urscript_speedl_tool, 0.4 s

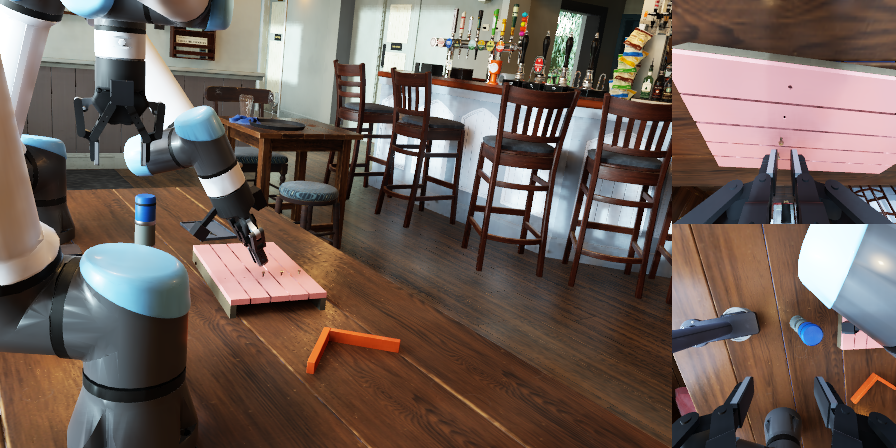R -330 196 1012, 0 100 0, 93 0 36, 64. L -116 393 1164, 39 89 25, -52 -1 85, 14. Camera 1239, 3 27 96, 100 -10 0

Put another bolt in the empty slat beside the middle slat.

speedl(in_tool([0.000, 0.000, 0.000, 0.00, 0.00, 0.00]), a=5) # right
rq_move(63) # right
speedl(in_tool([-0.098, 0.096, -0.068, 0.17, -0.02, -0.55]), a=5) # left
rq_move(213) # left
